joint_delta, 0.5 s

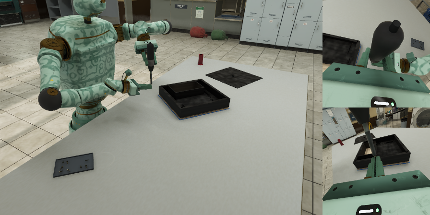R joints 76 45 -92 126 -7 -33 -90, 494 5 908, 56 80 -19, 82 -58 0, 2. L joints 110 36 -82 129 83 -82 85, 503 14 1040, 60 -47 -65, -62 -78 0, 35. Torso joints 226. Base. Camera 1085 -910 1407, -43 75 -50, 87 49 0

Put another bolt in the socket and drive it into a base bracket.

R500500500500500500500498 L590398422494545303856465 B500500500
